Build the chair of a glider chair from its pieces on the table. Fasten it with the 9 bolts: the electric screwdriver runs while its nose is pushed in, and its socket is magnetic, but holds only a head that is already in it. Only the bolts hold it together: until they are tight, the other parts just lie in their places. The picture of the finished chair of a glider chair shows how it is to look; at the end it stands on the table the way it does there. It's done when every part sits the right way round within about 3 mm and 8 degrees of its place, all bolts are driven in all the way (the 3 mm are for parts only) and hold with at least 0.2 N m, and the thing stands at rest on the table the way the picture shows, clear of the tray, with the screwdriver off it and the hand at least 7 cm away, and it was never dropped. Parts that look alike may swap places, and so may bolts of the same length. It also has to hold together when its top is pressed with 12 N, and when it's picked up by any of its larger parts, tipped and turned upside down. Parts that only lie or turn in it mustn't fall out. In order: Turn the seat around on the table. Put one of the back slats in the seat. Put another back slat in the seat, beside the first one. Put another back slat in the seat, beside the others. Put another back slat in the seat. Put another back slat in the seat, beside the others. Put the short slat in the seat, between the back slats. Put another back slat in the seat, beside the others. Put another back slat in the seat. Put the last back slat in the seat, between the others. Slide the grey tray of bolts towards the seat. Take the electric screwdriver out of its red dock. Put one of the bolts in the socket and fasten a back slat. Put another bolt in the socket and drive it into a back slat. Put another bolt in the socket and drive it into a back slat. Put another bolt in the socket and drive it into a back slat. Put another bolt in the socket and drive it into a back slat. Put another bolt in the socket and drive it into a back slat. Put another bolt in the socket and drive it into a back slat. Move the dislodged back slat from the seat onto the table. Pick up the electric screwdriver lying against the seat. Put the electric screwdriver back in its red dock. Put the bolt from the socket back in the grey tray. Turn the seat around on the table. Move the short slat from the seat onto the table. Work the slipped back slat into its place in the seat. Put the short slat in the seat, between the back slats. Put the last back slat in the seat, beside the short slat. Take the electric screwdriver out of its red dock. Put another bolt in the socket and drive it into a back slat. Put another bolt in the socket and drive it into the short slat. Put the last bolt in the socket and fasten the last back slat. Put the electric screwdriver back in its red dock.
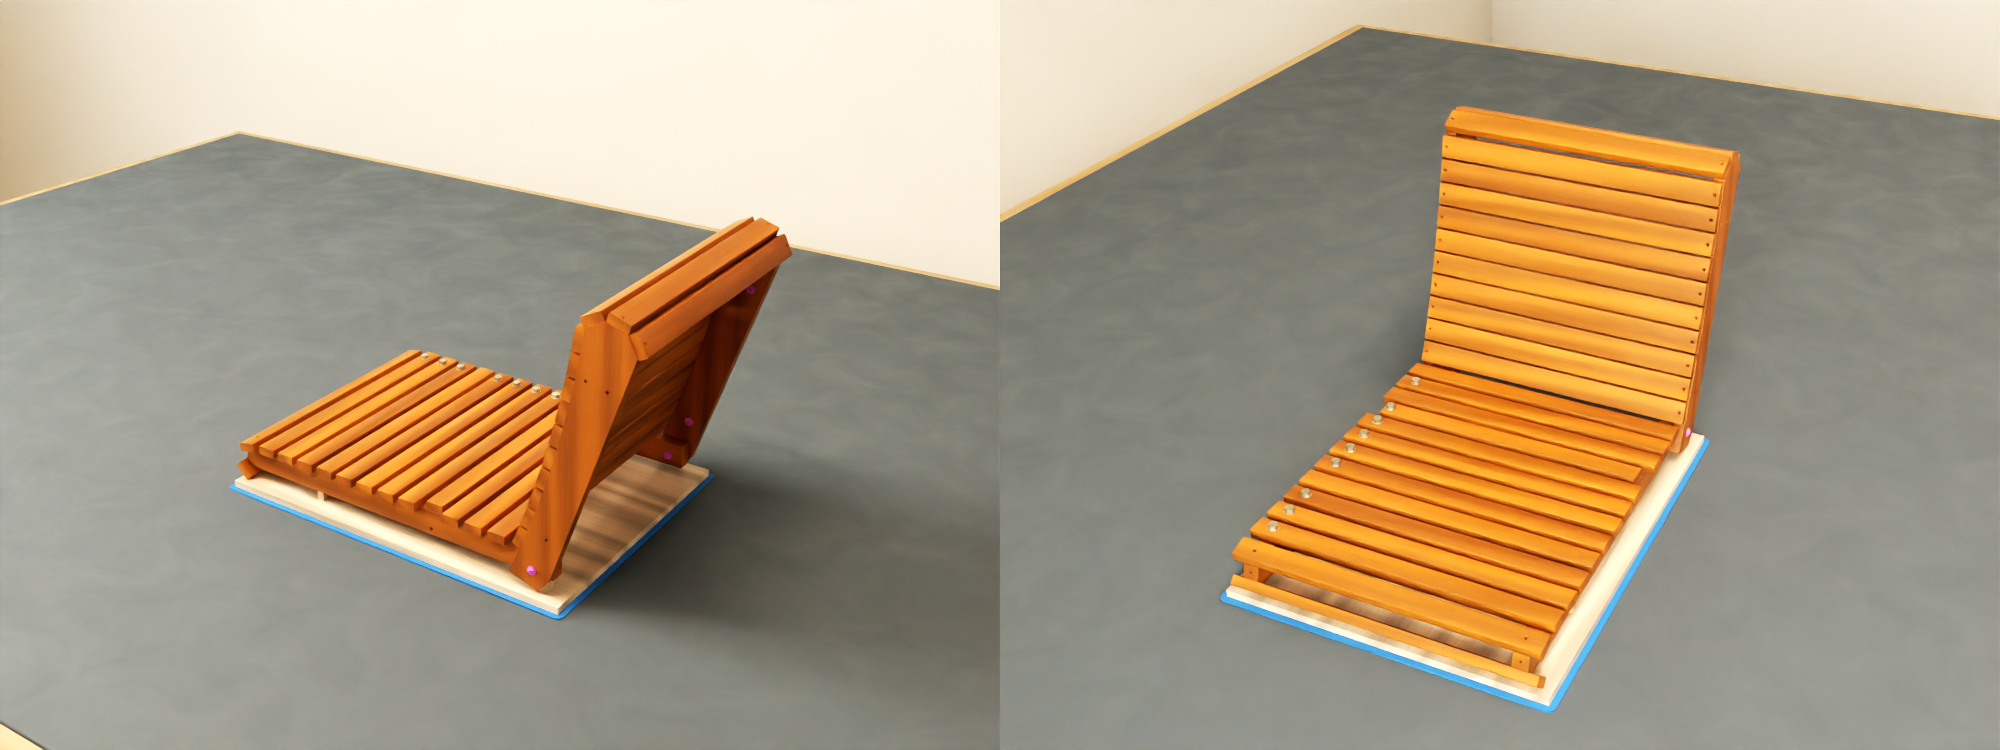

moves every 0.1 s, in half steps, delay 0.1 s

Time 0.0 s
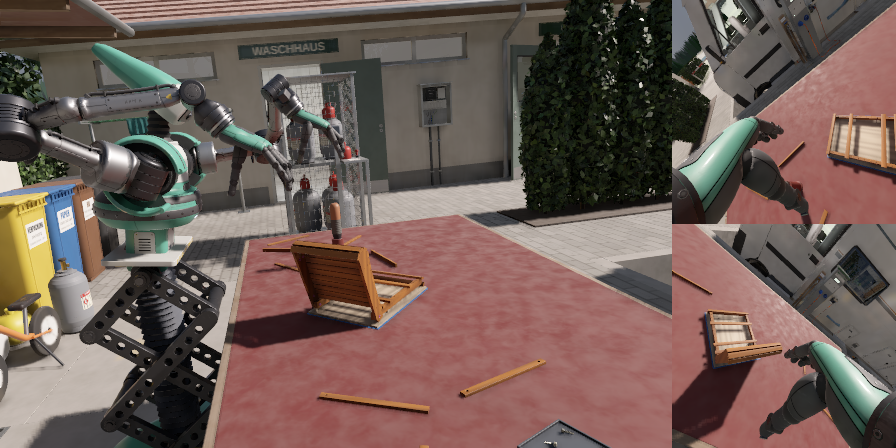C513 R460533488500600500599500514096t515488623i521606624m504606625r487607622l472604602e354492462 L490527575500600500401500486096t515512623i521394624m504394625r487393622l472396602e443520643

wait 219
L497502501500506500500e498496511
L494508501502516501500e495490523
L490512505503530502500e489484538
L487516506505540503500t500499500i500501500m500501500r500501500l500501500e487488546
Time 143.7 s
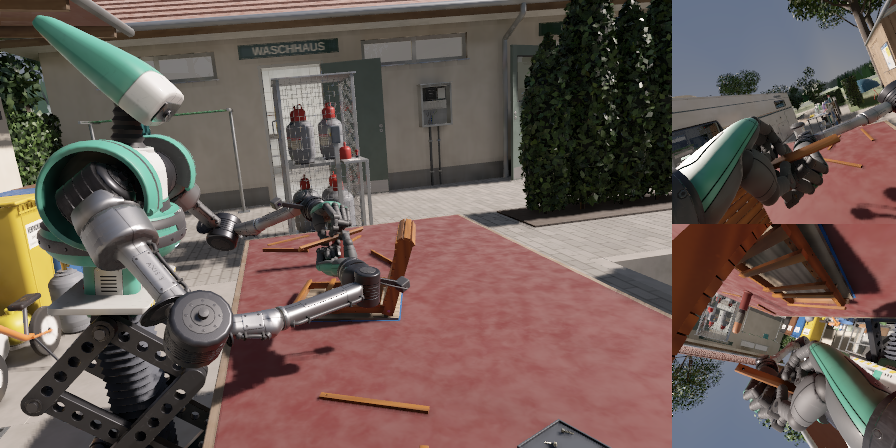C513 R497569510492434575452568555002t518533607i519557608m507544565r490542557l478541552e442575411 L494569504513566426454570554002t517466607i518442609m506457574r490460566l478461559e409579594

Lt501498498i501504498m500500498r500500499l501500499
Li501505498m500500497r500500497l501500497
Lm500500497
Lm500500497r500500497
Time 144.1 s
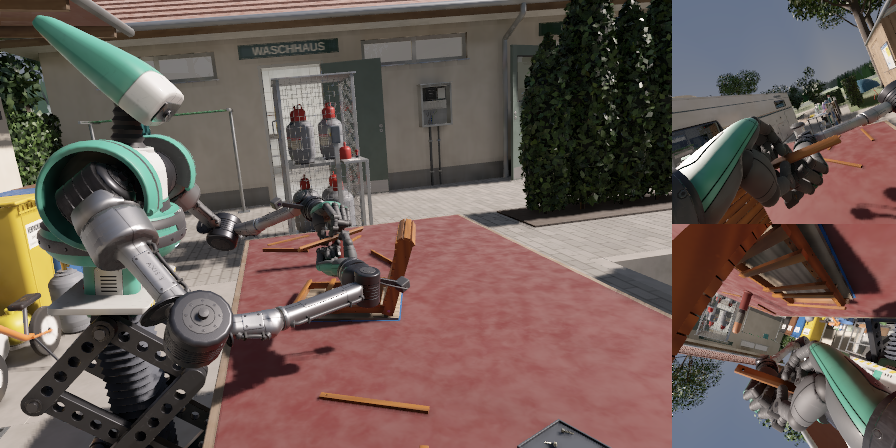C513 R497569510492434575452568555002t517533607i519557608m507544565r490542557l478542552e442575411 L494569504513566426454570554002t517467606i519443608m507457573r490460565l479461558e409579594

Lm500500497r500500497l500499498
Ri500495498 Lm500500497
Lm500500497r500499498l500499498
Lr500499498
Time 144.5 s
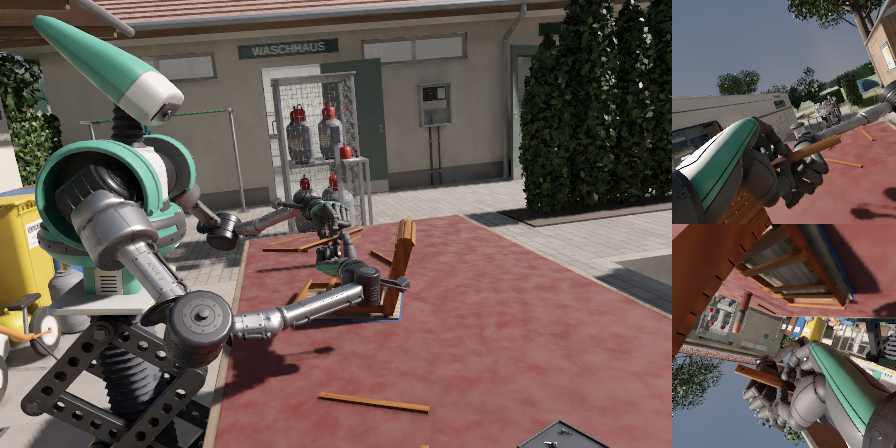C513 R497569510492434575452568555002t517533607i519557608m507544565r490542557l478541552e442575411 L494569504513566426454570554002t518466606i519443608m507456569r490460561l479460555e409579594

Lm500499498
Ri501495497 Lr499499499
hold
hold
hold
Lt500498499
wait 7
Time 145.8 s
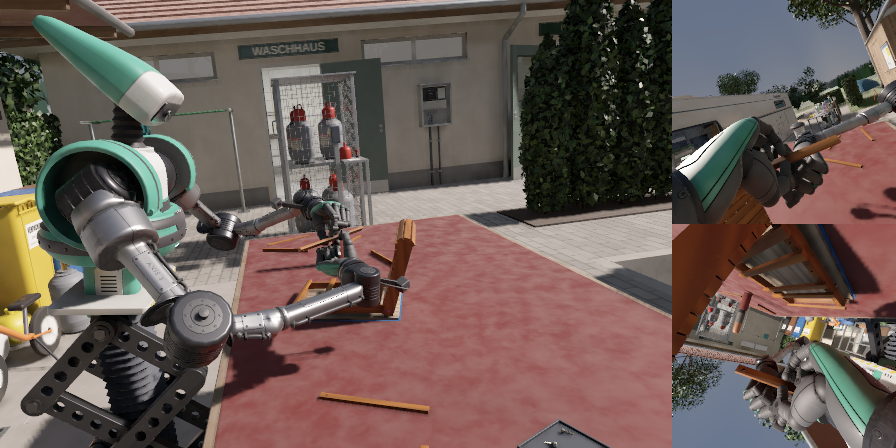C513 R497568510492434575452568555002t517533607i518557608m507544565r490542557l478542552e442575411 L494569504513566426454570554002t518466606i519443609m507455566r490459559l479460554e409579594

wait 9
Rt501503499i501496498
Rt500501500i500499500
Rt500499500i500501500
Rt500498500i500502500
Rt500497500i500503500
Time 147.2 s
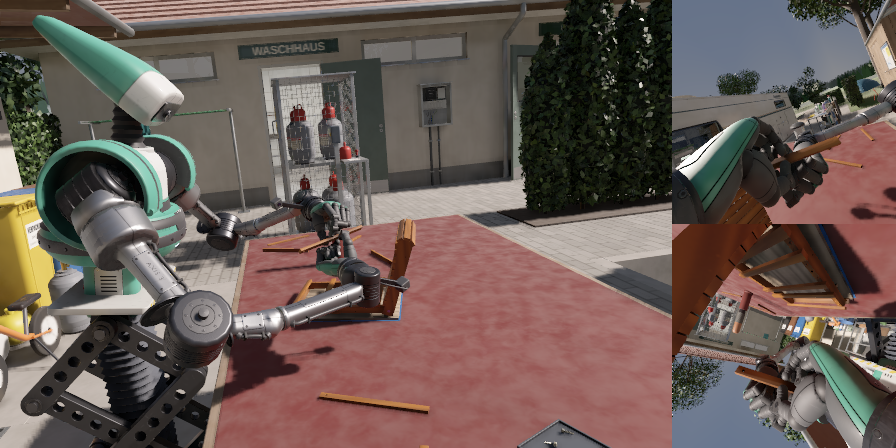C513 R497568510492434575452568555003t517533607i518557608m507544565r490542557l478541552e442575411 L494569504513566426454570554002t518466606i519443609m507455566r490459559l479460554e409579594

Rt500497500i499503500
Rt500494500i499507500m500500503r500500502l500499501
Ri499507499m500500506r500499504l500500503
Rt500498499m500499507l501498505
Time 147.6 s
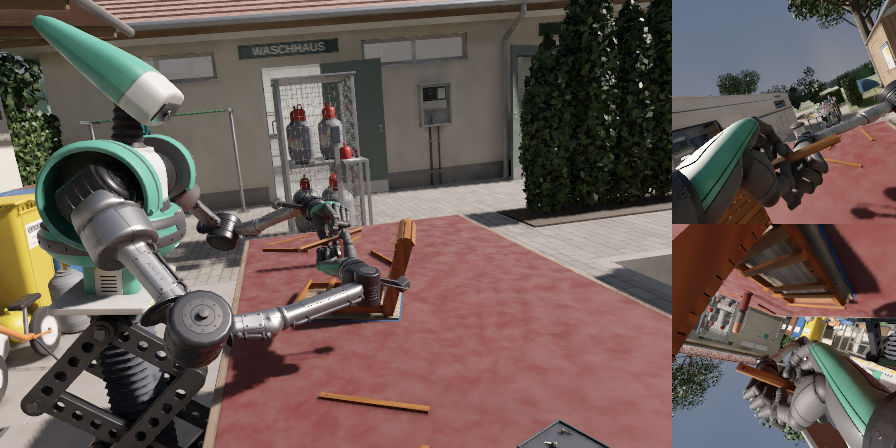C513 R497568510492434575452568555010t517528607i518563608m507544566r490542558l478541552e442575411 L494569505513566426454570554002t518467607i519443608m507455566r490459559l479460554e409579594

Rm499500506l500499503
Rt500501500r500500502
R501504496m500500502r500500502l500500502
R500510488
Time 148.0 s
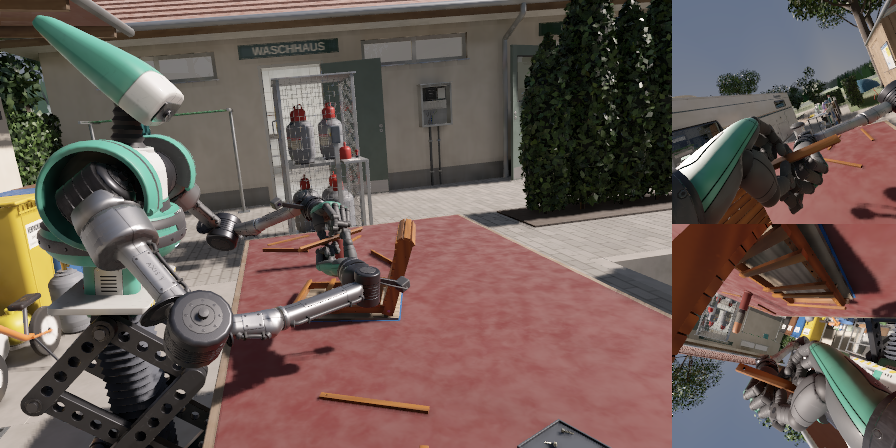C513 R497568510492434575452568555013t517527606i517567608m506544573r490541562l478540556e442575411 L494569505513566426454570554002t518467607i519443608m507455566r490459559l479460554e409579594

R501518479m500500501r500500502
R504520476r500500502l500500502
R501512484r500500502
hold
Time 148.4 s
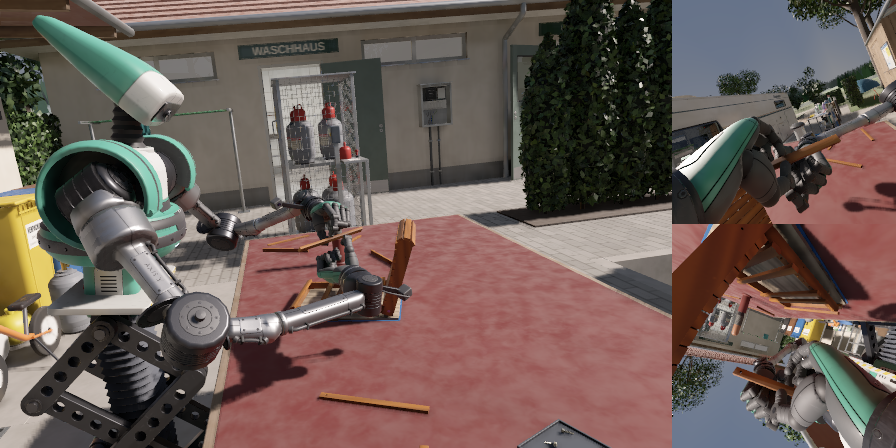C513 R498572506493434575452568555013t517528607i517567608m506543574r490541564l478540559e441575411 L494569504513566426454570554002t518467607i519443608m507455566r490459559l479460554e409579594

Rr500499501l501499501
Rr500499501
R500500500
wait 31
R501500498
R502510489 L501504503502498504500
R502518475499500497500 L502510508505494508500
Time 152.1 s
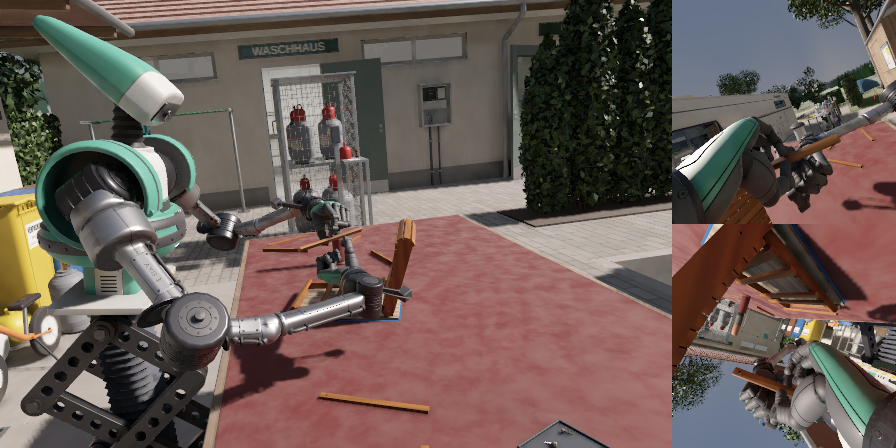C513 R498572505492434575452568555013t517528607i517567608m506543574r490540566l479539560e441575410 L494569505513566426454570554002t518467607i519443608m507455566r490459559l479460554e409579594

R496518462493496488500e499484476 L503516514507488512500
R488506456485492476500 L503520517508486513500
R480496458474488464500 L505524522509484515500
R474492466466486454500 L505526525511480519500
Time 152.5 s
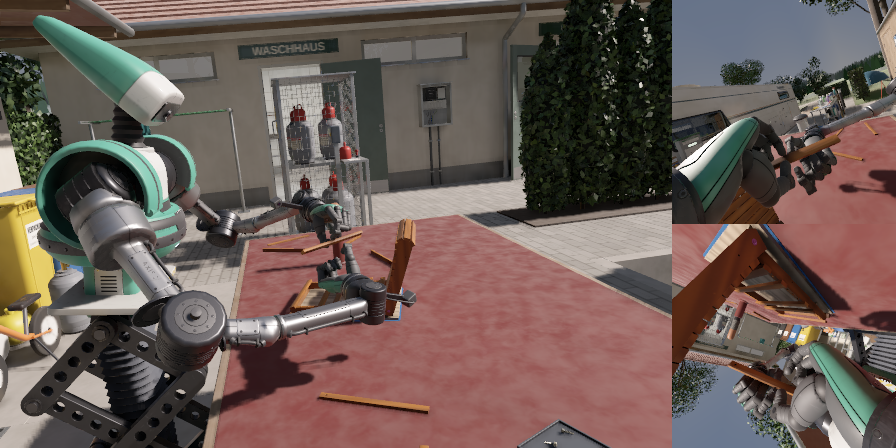C513 R497575499486439578456574551013t517528607i517567608m506543574r490540566l479539560e441573406 L495572507514570430446565554002t518467607i519443608m507455566r490459559l479460554e408577597

R476494470462484449500 L506532530514476523500
R482498469460482448500 L507536533517476525500
R488504463460482448500 L509538534517474525500
R494506458459484449500 L509540534519472526500
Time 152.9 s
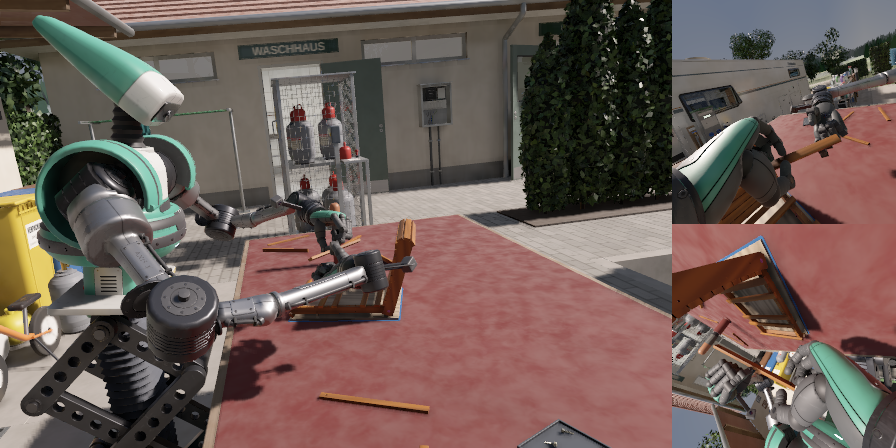C513 R491576493461468587480595526013t517528607i517567608m506543574r490540566l479539560e443564398 L496579513512578438429551550002t518467607i519443608m507455566r490459559l479460554e407573602

R501510451461484450500 L510542535517472528500t499498499
R506508444458484451500 L510540535517474528500
R512508438458484451500 L509538534517474525500
R517504434455484452500 L508536532516476523500
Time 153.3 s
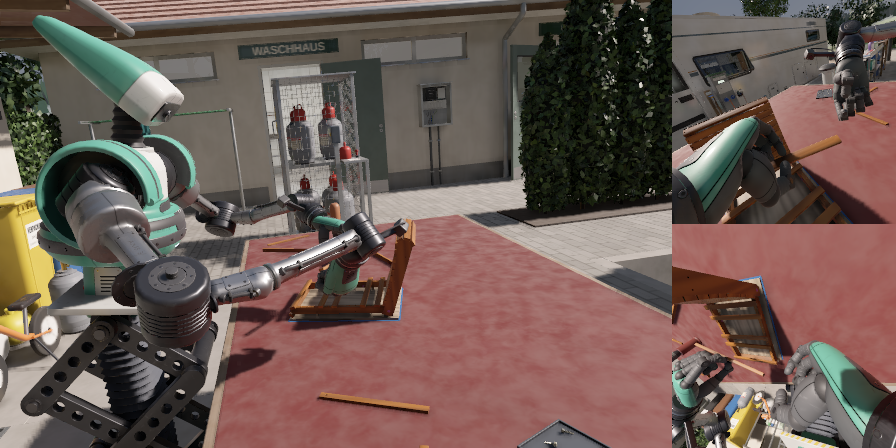C513 R491579483448509585513599498013t517528607i517567608m506543574r490540566l479539560e443555392 L498588521507586450413530540002t517467607i519443608m507455566r490459559l479460554e407571604

R523502429455484452500 L506534530516478523500
R526498424454484453500 L507532529515480522500
R530494422453486455500 L508532524511482519500
R532488418453488455500 L506534520511484517500
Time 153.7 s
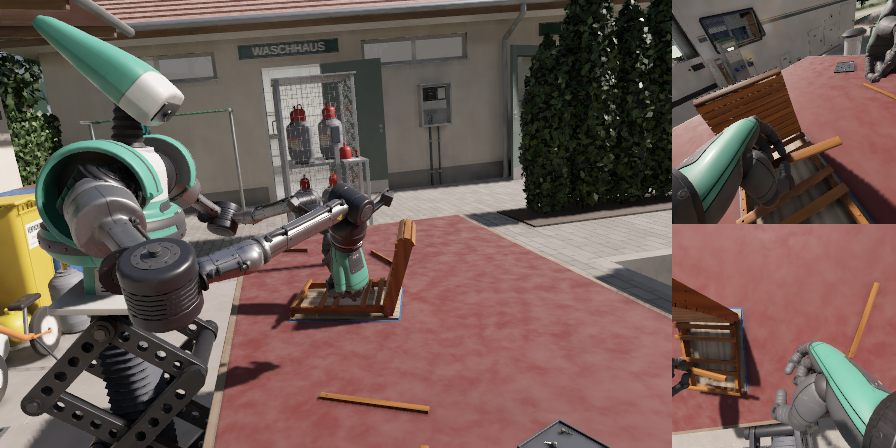C513 R495581468449551570546584472013t517528607i517567608m506543574r490540566l479539560e442547387 L499595527500592460405512527002t517467607i519443608m507455566r490459559l479460554e409570603

R533480417453488455500 L503534514508488513500
R534476415453490455500 L502532508507492507500
R533472417454490458500 L499530504t501497498
R530472422456492462500 L499528502502498501500
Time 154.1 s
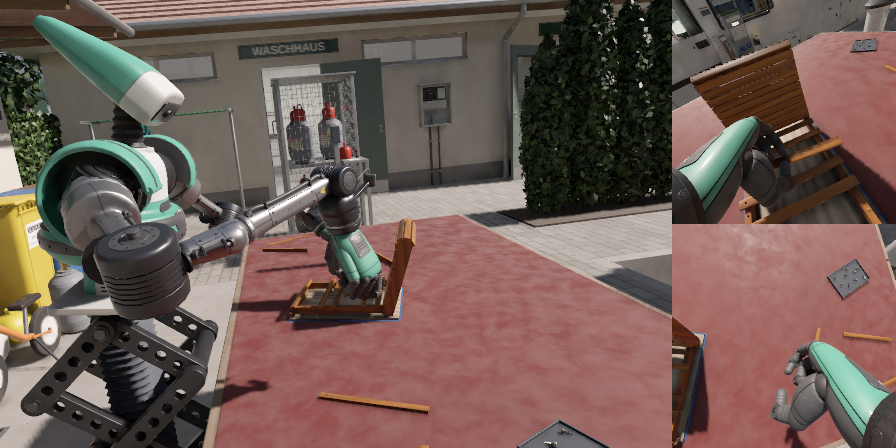C513 R502579450466583544571553454013t517528607i517567608m506543574r490540566l479539560e439540383 L500602531495593465402502519002t517467607i519443608m507455566r490459559l479460554e410571602

R524470430458494465500 L499522502
R518472440463496469500e479476484 L500516500
R516476450469498475500 L500508500
R512484460474498478500
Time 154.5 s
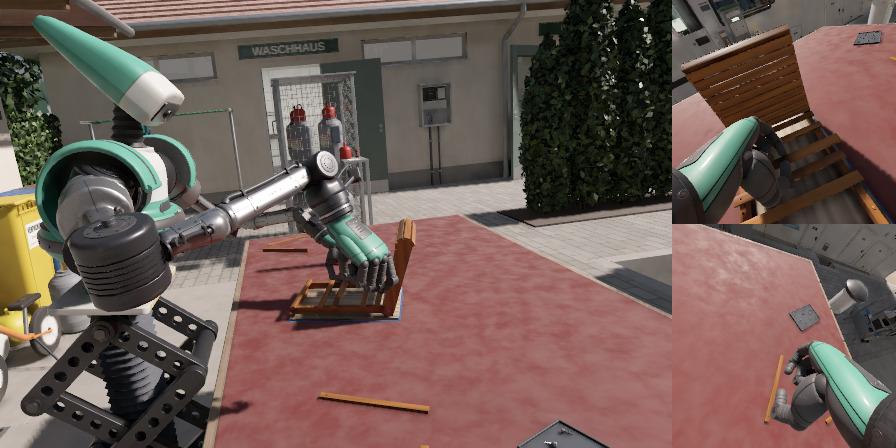C513 R508574435487598516583520447013t517528607i517567608m506543574r490540566l479539560e435536379 L500607531495594466402501518002t518467607i519443608m507455566r490459559l479460554e409572601

R508494469479498484500
R505502477486500488500
R503504488493500493500
hold
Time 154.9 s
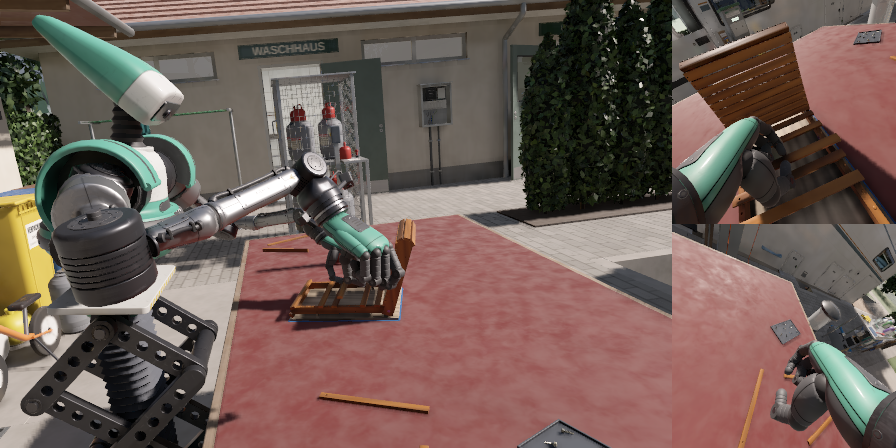C513 R511572427499600501584502446013t517528607i517567608m506543574r490540566l479539560e432534377 L500607531495594465402501518002t518467607i519443608m507455566r490459559l479460554e409572601

hold
hold
hold
L500500500
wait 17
L500502500
L500512500507500500500
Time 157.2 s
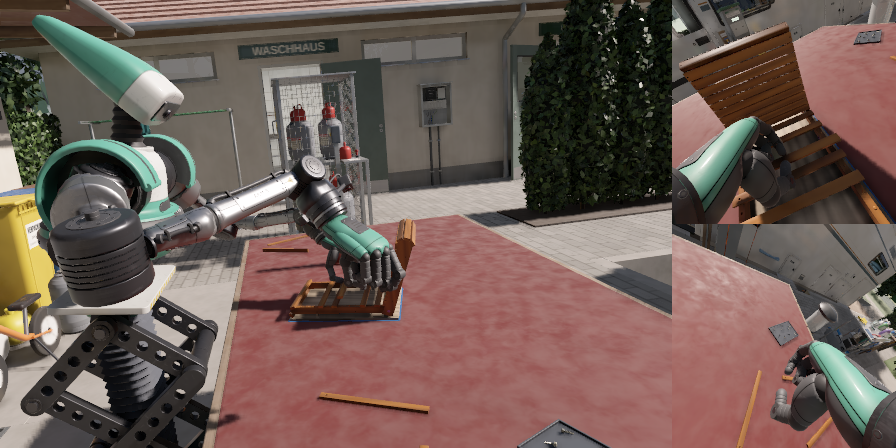C513 R511573427500600500584500446013t517528607i517567608m506543574r490540566l479539560e432534377 L500607531495594465402501518002t518467607i519443608m507455566r490459559l479460554e409572601

L501520498511500502500
L501518498
L500514500503500499500t500497498
L500508500
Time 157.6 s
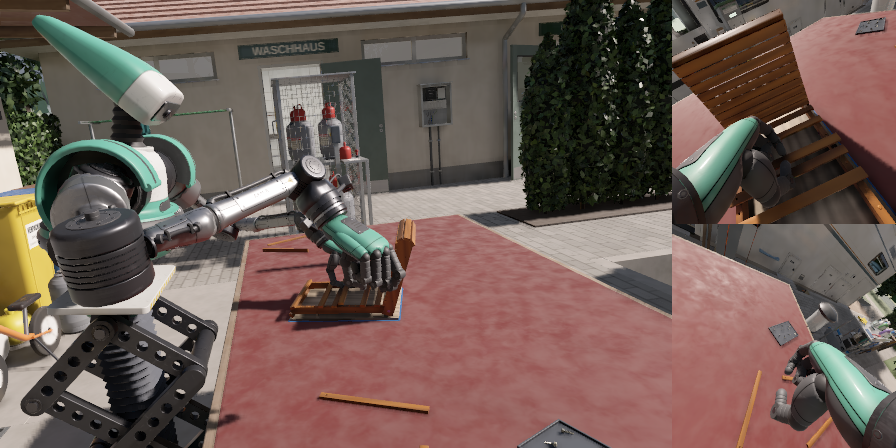C513 R511573427500600500584500446013t517528607i517567608m506543574r490540566l479539560e432534377 L500611531494595470402500518002t518467607i519443608m507455566r490459559l479460554e410573600

L500506500
L500504500
hold
L499502502502500501500
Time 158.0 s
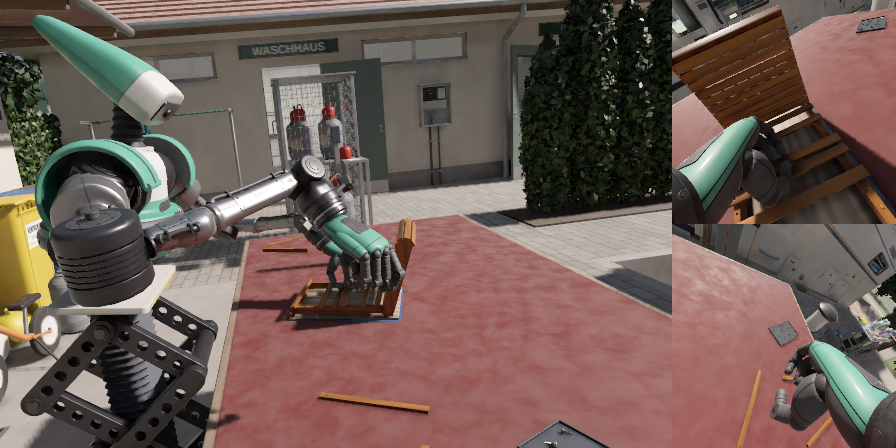C513 R511573427500600500584500446013t517528607i517567608m506543574r490540566l479539560e432534377 L500612531495595470402500518002t518467607i519443608m507455566r490459559l479460554e409574599

L500500500503500499500
hold
hold
hold
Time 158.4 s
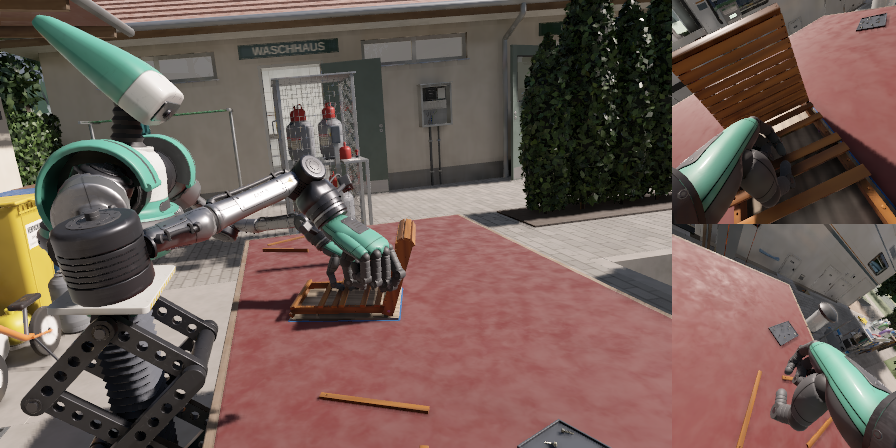C513 R511573427500600500584500446013t517528607i517567608m506543574r490540566l479539560e432534377 L500612531495596471402500518002t518467607i519443608m507455566r490459559l479460554e410574599

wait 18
Lt500499499i501502499
Lt500499500i500501500
Lt500501500i500499500
Lt500502500i499498500
Lt500503500i500497500
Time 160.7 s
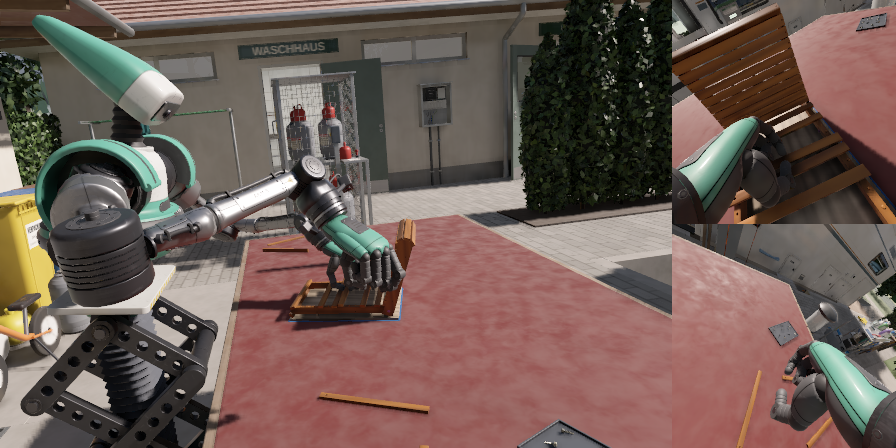C513 R511573427500600500584500446013t517528607i517567608m506543574r490540566l479539560e432534377 L500612531495596471402500518003t518467607i519443609m507455566r490459559l479460554e410574599

Lt500502500i499496500m500501503r500500502l500500502
Lt500499500m500501505r500500503l500501504
Lt500499500m500500506r500500503
Lm500500502r500500502l501501503
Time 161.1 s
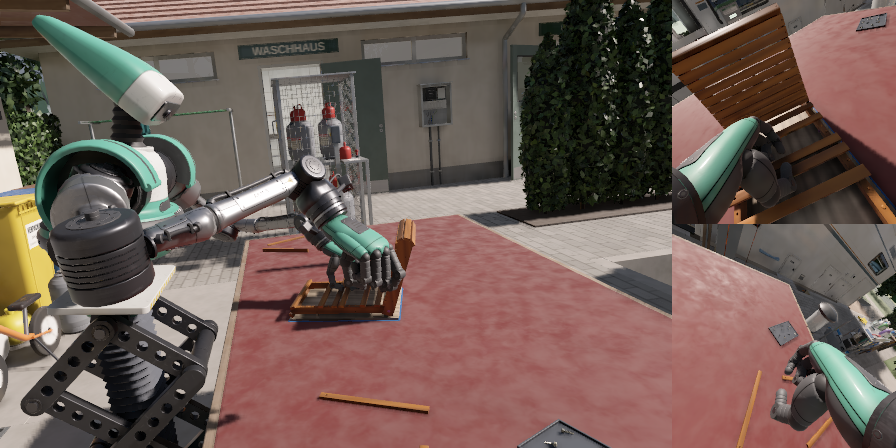C513 R511573427500600500584500446013t517528607i517567608m506543574r490540566l479539560e432534377 L500612531495596471402500518006t518469607i518439608m507456569r490459561l478460556e410574599

Li500500499m500500502r500500502
Lm500500502r500500502l501500502
Lr500500502l500500501
Lm500500502
Lr500501501
hold
Lr500501501
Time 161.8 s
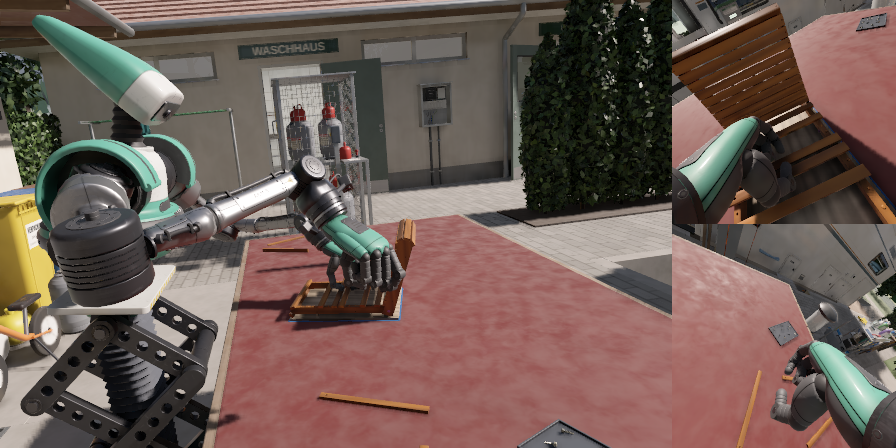C513 R511573427500600500584500446013t517528607i517567608m506543574r490540566l479539560e432534377 L500612531495596471402500518006t518468607i518438608m507457574r490460566l478461559e410574599

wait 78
L499486502
L498468503500498500500
L495460523502486501500e498484518
L491466547505470503500t500502499i500498500
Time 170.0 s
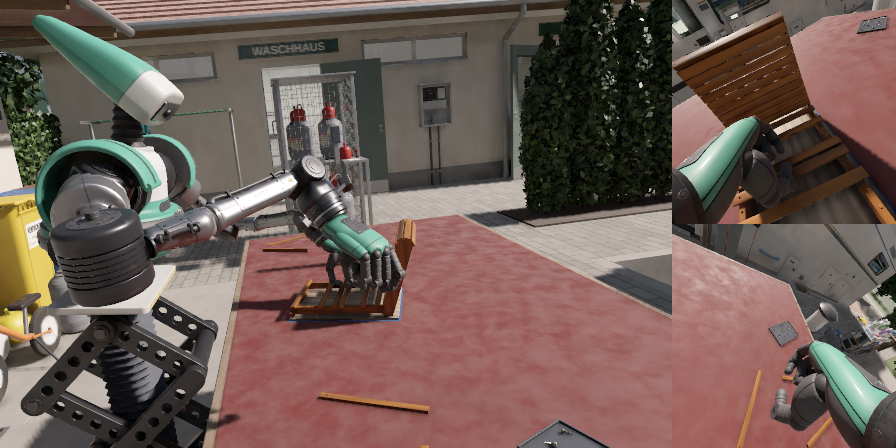C513 R511573427500600500584500446013t517528607i517567608m506543574r490540566l479539560e432534377 L500608532495596471401500517006t518468607i518438608m507457574r490460566l478461559e410573600

L487482578508452503500t500505500i500495500
L484496594509442504500t500504500
L481506605511436505500
L482508608511434505500
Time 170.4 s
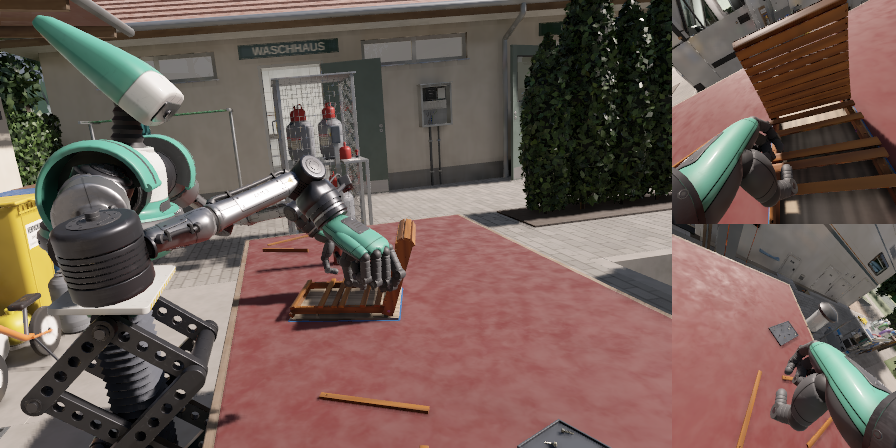C513 R511573427500600500584500446013t517528607i517567608m506543574r490540566l479539560e432534377 L498605548502597476401498484012t518472607i518434608m507457574r490460566l478461559e405570605

L481510605511434505500
L483510599510438507500e483492511
L485510588510444507500
L488508581509450504500
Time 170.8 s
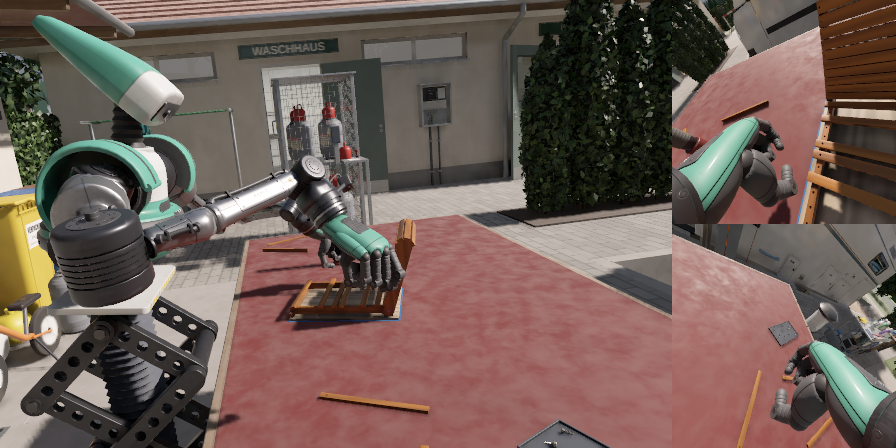C513 R511573427500600500584500446013t517528607i517567608m506543574r490540566l479539560e432534377 L495607568508598484418498443013t518472607i518433608m507457574r490460566l478461559e399569608

L489508567509458504500
L491506558507464504500
L492506545505472503500
L494504534503478502500
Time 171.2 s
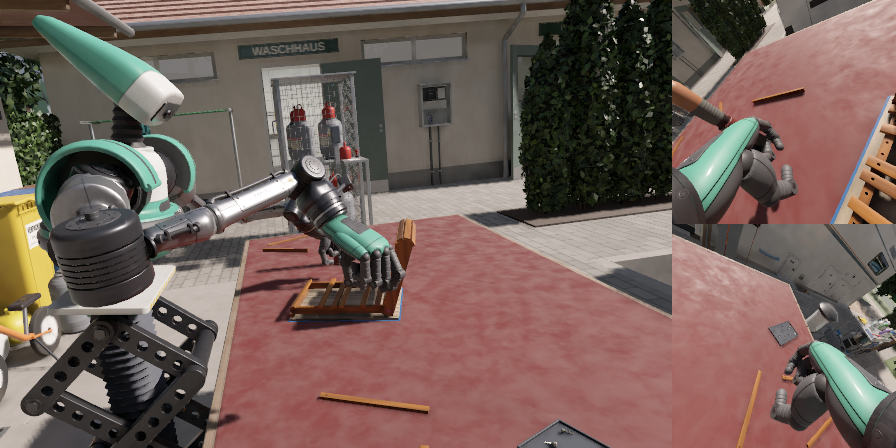C513 R511573427500600500584500446013t517528607i517567608m506543574r490540566l479539560e432534377 L493608582509599492437499422013t518472607i518433608m507457574r490460566l478461559e398569608

L497502519503488502500
hold
hold
hold
hold
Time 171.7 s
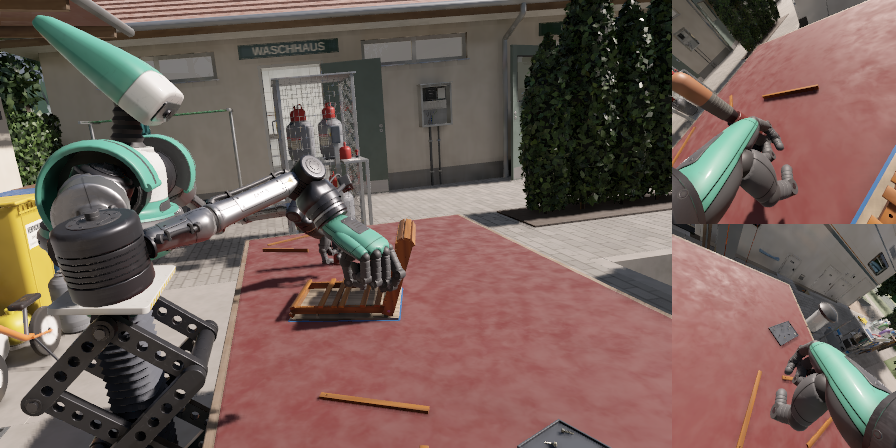C513 R511573427500600500584500446013t517528607i517567608m506543574r490540566l479539560e432534377 L492609585509599494443500418013t518472607i518433608m507457574r490460566l478461559e398569608

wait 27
L509500504500502500500
L522500510500508500500
L542500516500516500500
L558500521500522500500
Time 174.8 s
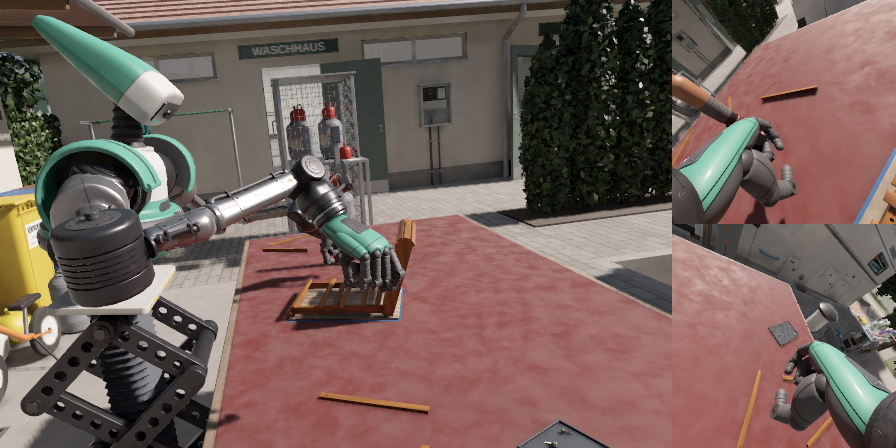C513 R511573427500600500584500446013t517528607i517567608m506543574r490540566l479539560e432534377 L495609586508599494440500420013t518472607i518433608m507457574r490460566l478461559e400569608

L573502527500528500500
L586500533499532497500e542488494
L594500535499536497500
L597498537499536497500
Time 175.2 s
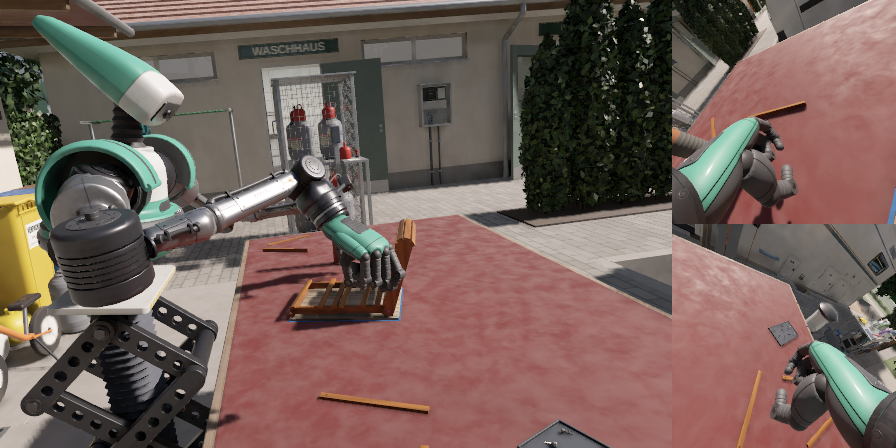C513 R511573427500600500584500446013t517528607i517567608m506543574r490540566l479539560e432534377 L508610591506599492427499431013t518472607i518433608m507457574r490460566l478461559e406568606

L596500536501536498500
L590500535501534498500
L580502531499530497500
L571504527499526497500
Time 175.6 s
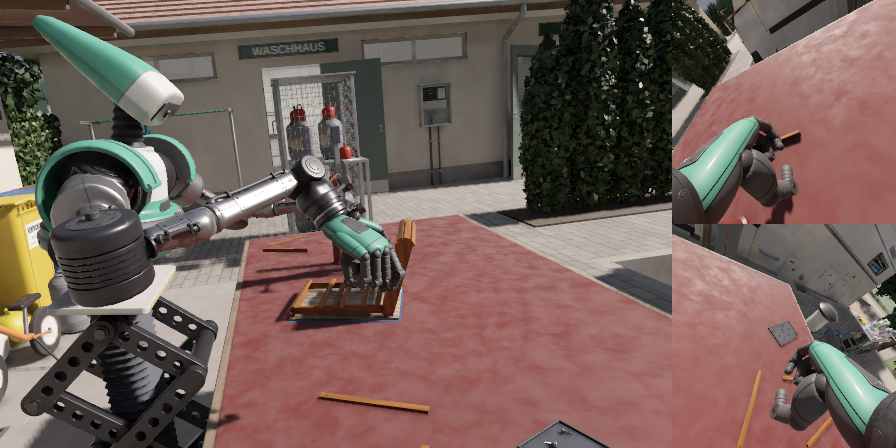C513 R511573427501600500584500446013t517528607i517567608m506543574r490540566l479539560e432534377 L527610598504599491413499451013t518472607i518433608m507457574r490460566l478461559e418565602

L555514522501520498500
L536526514501512498500
L519534508501506498500
L507532504
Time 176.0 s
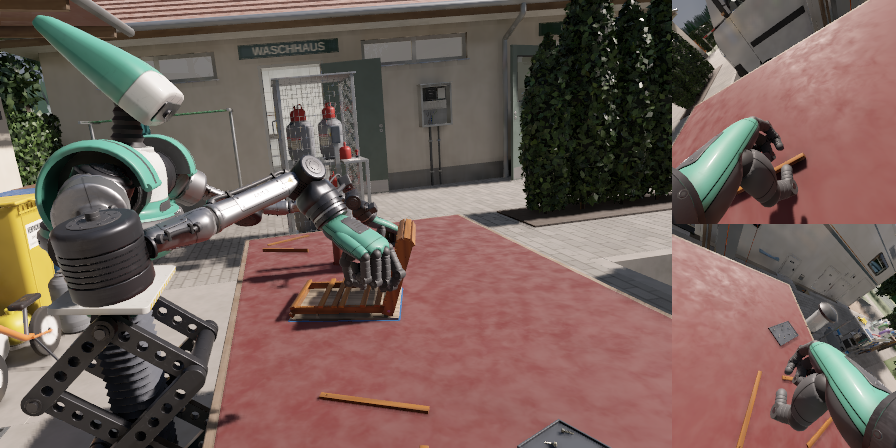C513 R511573427500600500584500446013t517528607i517567608m506543574r490540566l479539560e432534377 L538613602502599490407499464013t518472607i518433608m507457574r490460566l478461559e429562596

L502520501
hold
hold
L500500500
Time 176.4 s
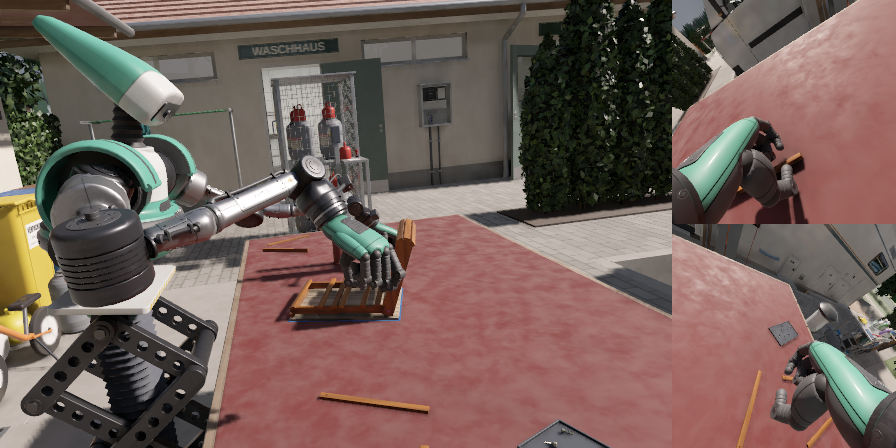C513 R511573427500600500584500446013t517528607i517567608m506543574r490540566l479539560e432534377 L539617602503599490406499465013t518472607i518433608m507457574r490460566l478461559e430562594

hold
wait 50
L500500500
L500504500
L500506500
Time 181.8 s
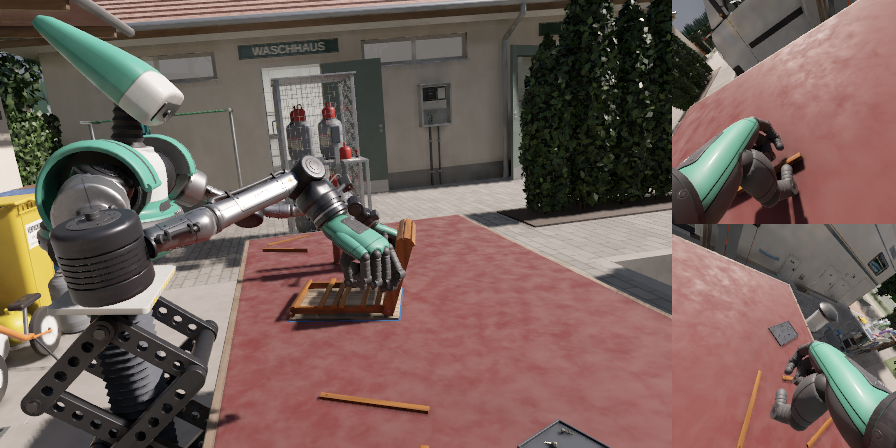C513 R511573427500600500584500446013t517528607i517567608m506543574r490540566l479539560e432534377 L539618602503599490406499465013t518472607i518433608m507457574r490460566l478461559e430563594

L500510500
L500512500
L498512499
L497510501
